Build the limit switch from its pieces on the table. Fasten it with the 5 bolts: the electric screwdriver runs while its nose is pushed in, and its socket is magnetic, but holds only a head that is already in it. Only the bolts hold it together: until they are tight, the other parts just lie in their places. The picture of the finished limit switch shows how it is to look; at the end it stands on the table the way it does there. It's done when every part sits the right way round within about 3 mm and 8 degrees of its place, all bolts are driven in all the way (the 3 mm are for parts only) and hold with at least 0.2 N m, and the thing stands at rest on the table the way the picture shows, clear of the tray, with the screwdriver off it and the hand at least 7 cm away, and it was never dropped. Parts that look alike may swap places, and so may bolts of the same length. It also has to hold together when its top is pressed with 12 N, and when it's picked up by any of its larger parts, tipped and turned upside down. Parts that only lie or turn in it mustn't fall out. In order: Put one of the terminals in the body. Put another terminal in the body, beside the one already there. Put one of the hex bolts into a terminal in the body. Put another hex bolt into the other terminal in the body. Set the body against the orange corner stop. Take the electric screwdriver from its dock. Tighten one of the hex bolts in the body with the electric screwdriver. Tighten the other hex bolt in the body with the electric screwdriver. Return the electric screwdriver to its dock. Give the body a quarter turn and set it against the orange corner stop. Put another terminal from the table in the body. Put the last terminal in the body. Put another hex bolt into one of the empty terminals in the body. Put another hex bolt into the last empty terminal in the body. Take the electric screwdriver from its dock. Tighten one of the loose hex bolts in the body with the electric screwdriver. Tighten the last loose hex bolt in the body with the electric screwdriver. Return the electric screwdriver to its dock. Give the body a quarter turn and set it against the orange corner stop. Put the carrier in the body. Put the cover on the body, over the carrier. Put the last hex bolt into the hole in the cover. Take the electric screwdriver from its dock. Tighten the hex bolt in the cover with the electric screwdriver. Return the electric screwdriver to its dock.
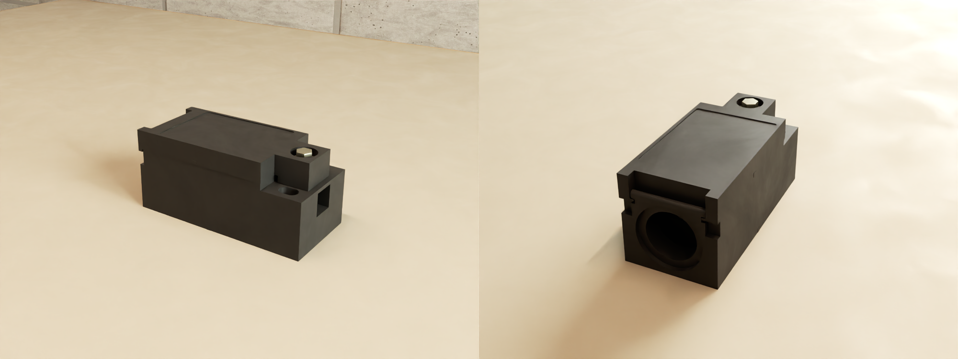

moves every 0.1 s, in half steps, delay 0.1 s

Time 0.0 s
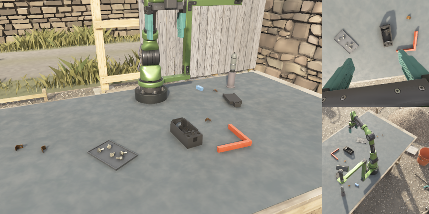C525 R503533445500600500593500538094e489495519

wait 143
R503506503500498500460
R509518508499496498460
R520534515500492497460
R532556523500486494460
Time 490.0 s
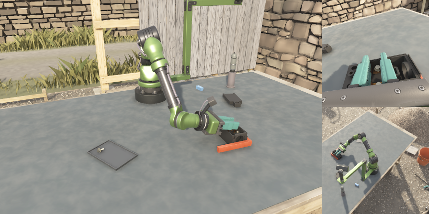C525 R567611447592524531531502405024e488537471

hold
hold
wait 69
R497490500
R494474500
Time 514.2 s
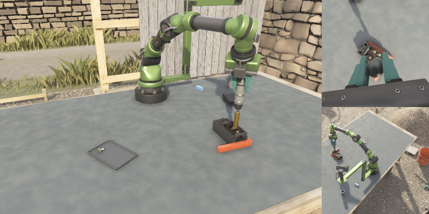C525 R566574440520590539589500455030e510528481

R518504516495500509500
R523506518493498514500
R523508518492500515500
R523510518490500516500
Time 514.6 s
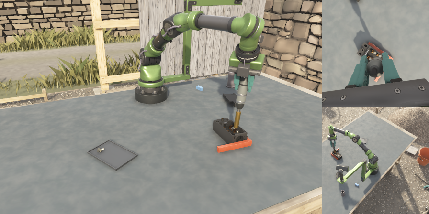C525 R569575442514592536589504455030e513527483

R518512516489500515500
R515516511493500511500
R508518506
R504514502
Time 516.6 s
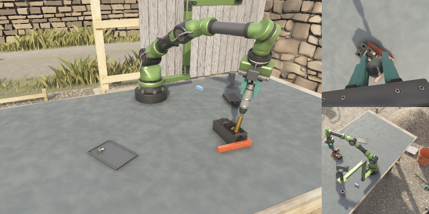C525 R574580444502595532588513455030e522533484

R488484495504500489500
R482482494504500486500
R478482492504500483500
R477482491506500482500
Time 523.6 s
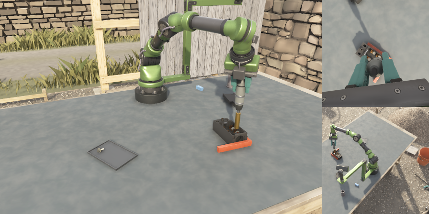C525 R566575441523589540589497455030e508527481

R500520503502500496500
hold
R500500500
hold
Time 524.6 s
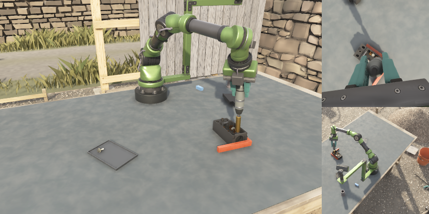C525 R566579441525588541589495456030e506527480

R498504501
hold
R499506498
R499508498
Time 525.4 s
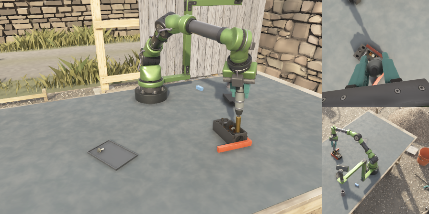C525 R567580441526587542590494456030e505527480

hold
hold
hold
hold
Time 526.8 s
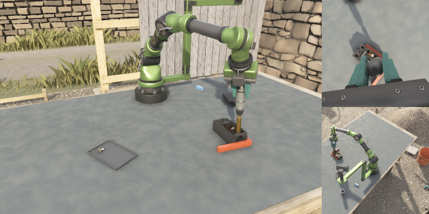C525 R567580442525589540590495456030e506526480

R507508505498500507500
R508504504497500505500
R505504503
hold
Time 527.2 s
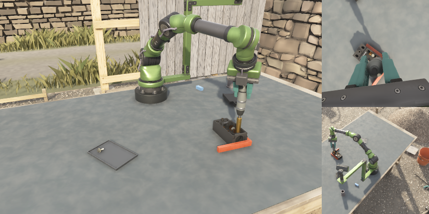C525 R569581442520590539590499457030e509527481

R498502501500500500500
hold
R499504498
R502504499
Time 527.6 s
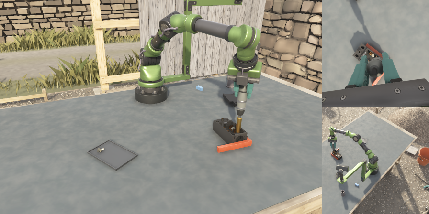C525 R569581443519590538590499457030e509527481

hold
hold
R503502500
hold
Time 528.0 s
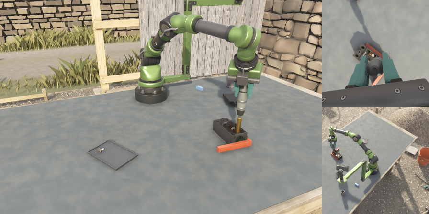C525 R569581443519590538590499457030e510527481

R503502503
hold
hold
R498504501
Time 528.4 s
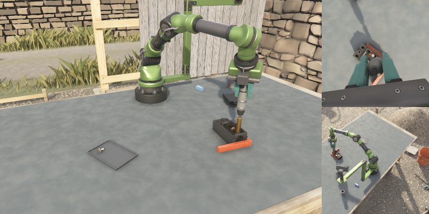C525 R569581443519591538590500457030e510527481

hold
R499502498
hold
R500504500
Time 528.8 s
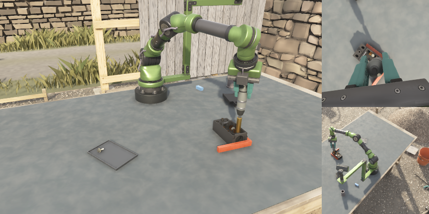C525 R569581443519591538590499457030e509527481

hold
R501504502
hold
hold
hold
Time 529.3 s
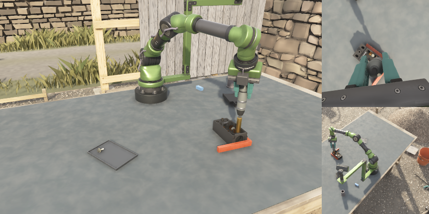C525 R569581443519591538590499457030e509527481

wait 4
R500506500
hold
R501508502
R501508502
R500508500
R502510499
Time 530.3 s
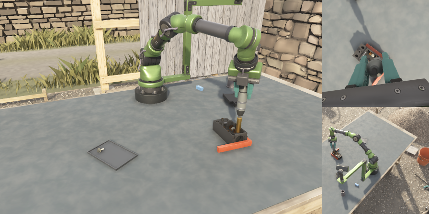C525 R569582443519591538590499457030e509527481

hold
R503510500
R502510499
R503512497499500498500
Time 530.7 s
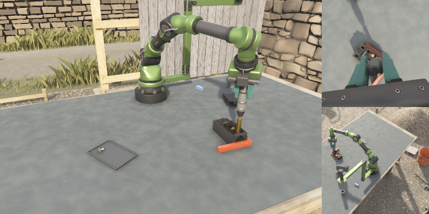C525 R569582443519591538590500457030e510527481

hold
R505512496
R505512496499500496500
R505514496
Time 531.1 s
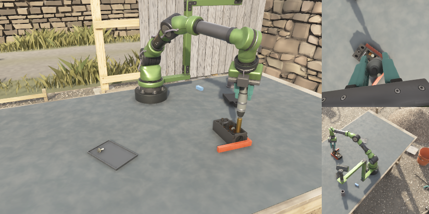C525 R570582442518590539590500457030e510528481

hold
R507514496496498495500
hold
hold
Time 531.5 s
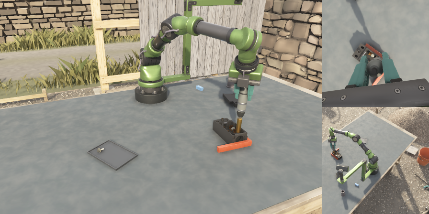C525 R570583442518590539590501457030e510528481

hold
R506512495496498493500
R506512495
hold
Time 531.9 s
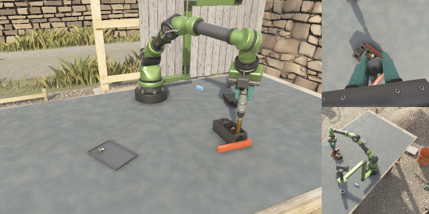C525 R570583442518590539590501457030e511529481

hold
hold
hold
hold
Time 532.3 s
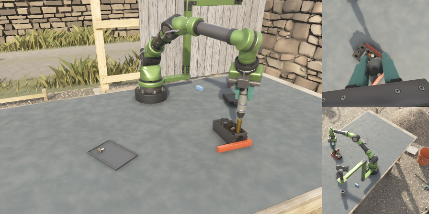C525 R570583442518590539590501457030e511529481

hold
hold
hold
hold
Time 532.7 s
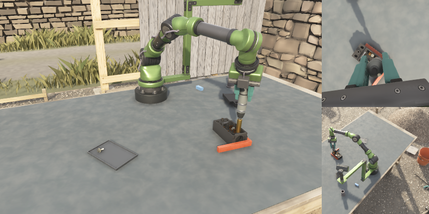C525 R570583442518590539590501457030e511529480

hold
hold
hold
R506508495
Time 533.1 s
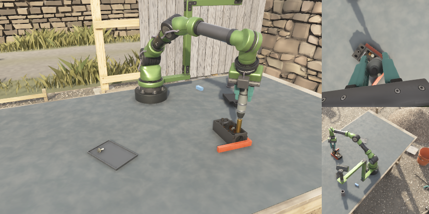C525 R570583442518590539590500457030e511529480

hold
R509508495
R512508495496500495500
R513506494
R513506494496498495500
R513504494
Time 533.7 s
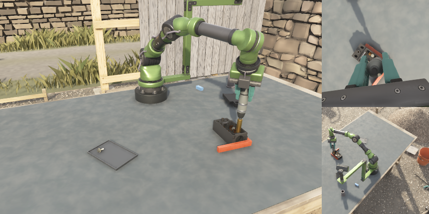C525 R570583442517591539590502456030e512530480

R510502494
R509500495
R509498495
R509498495
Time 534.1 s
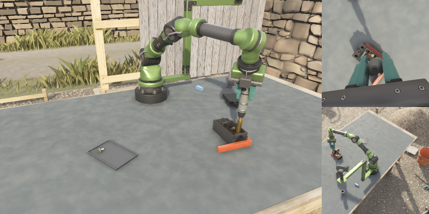C525 R571583442516591539590503457030e513531480

hold
hold
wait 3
R510500494
hold
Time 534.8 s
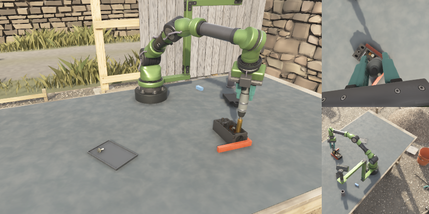C525 R571583442516591539590503457030e513530480

R510498494
hold
R510496494
hold
R509494495
hold
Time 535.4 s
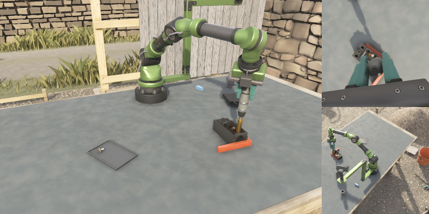C525 R571582442515591539590503457030e514531480

hold
R509492495495500491500
hold
hold
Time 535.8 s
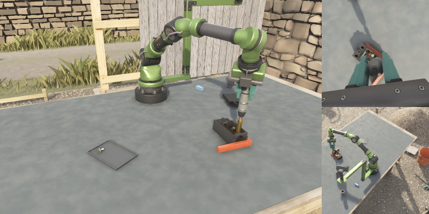C525 R571582442516591539590503457030e513531481

R509490495
R509488495
hold
R509488495
R509488495
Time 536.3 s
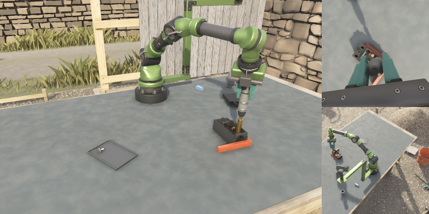C525 R571582442516591539590503457030e513530481

hold
hold
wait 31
R509490495
R509488495
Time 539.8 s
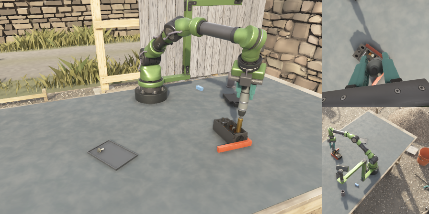C525 R571582442516591539590503457030e513530481

R506488498
R500490497
R496492501
R493492504500500494500
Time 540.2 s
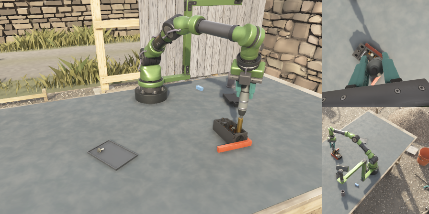C525 R570581442517591537590500457030e512529481

R494490502
R497488500
R497480500
R494472502
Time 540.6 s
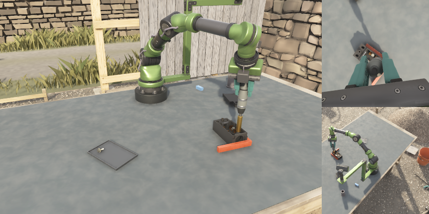C525 R569579442519591538590499457030e510527482

R485474510501500502500
R476480518
R474488519
R480494517
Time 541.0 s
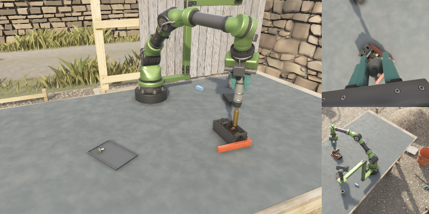C525 R566574445519591538590499457030e508523484

R488498510
hold
hold
hold
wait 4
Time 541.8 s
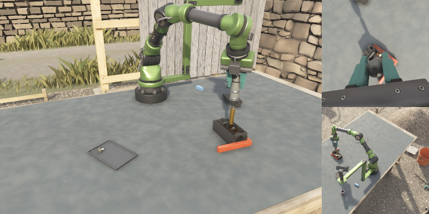C525 R564574447519591538590500457030e505519486

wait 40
R503500500502498499500
R513502500507498499500
R519504495513500500500
R518512487517500499500
R511516485517502499500
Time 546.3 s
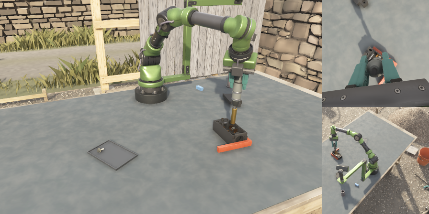C525 R566574446519588543591502457030e507523483

R506520492511502501500
R500518497504500499500
hold
R500508500500500500500
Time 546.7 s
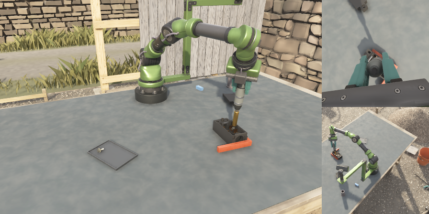C525 R567577444519584550590505457030e511532479

R502508499
hold
R502498499
R502500499
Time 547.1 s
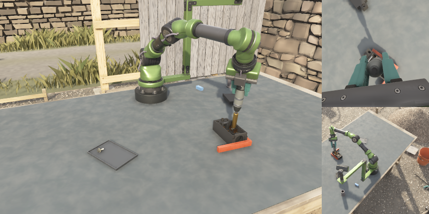C525 R567579445519584550590505457030e511532479

R500502497500502497500
R502502499
R502502499
R501502502
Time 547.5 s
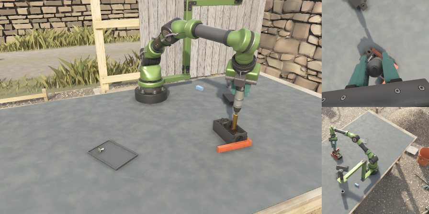C525 R567579444519584550590505456030e511532479

R500504500
R500506500
R501508502
R501510502
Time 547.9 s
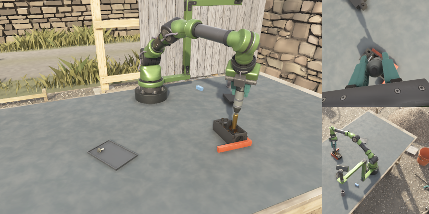C525 R567580444520584550590505456030e510531479

R501510502
R501510502
R500510500
hold
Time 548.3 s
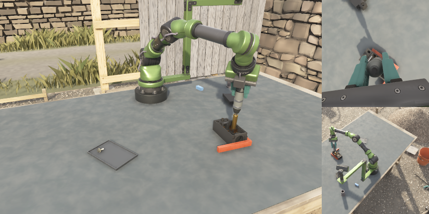C525 R567581445519584550590505456030e510531479

hold
hold
R502506499502502499500
hold
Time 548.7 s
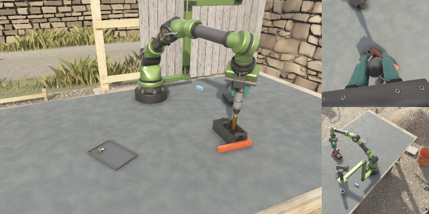C525 R567581445519585550590505457030e510531479

hold
hold
hold
hold
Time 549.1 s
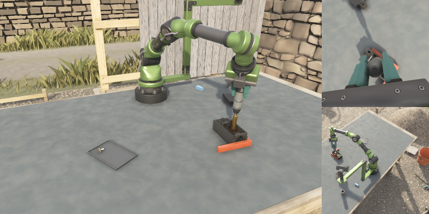C525 R567581445519585550590505457030e510531479

R501506502499502498500
R501506507496502498500
R502506509493502498500
R502506512493502498500
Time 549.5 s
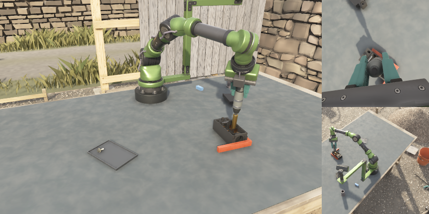C525 R567581446519586548590504456030e509528480

R501504510493502498500
R501504510492502496500
R501504510492502496500e481480511
R501502510493500498500
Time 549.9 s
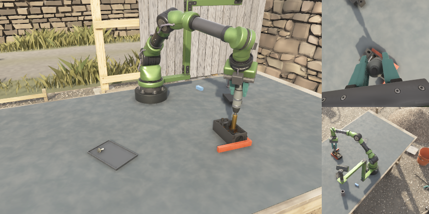C525 R567581448520588542589501455030e506523483

R501502507496500498500
R503504503
R503506500
R500506500
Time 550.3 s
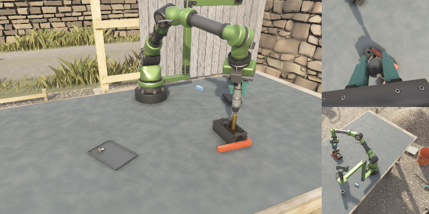C525 R567581449520590539589500454030e504520485

R500508500500500497500
hold
R502508499
R502510499
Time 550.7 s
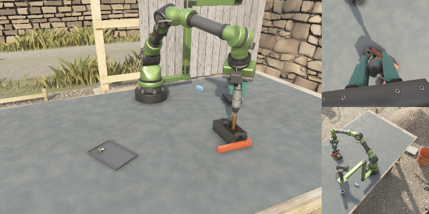C525 R567582449520590539589500454030e504520485

R503510500
R503510500499500496500
R503510500
R504510499
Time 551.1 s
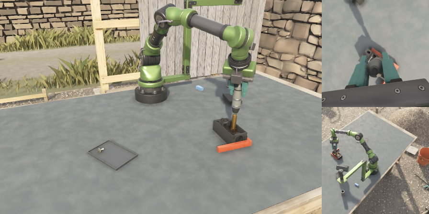C525 R567582449520590539589500454030e504520485

R506512498
hold
R504512499
R504514499
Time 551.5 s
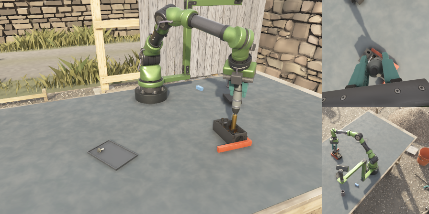C525 R567583449520590539589500454030e505520485

R506514498498498491500
hold
hold
R509512498498500491500
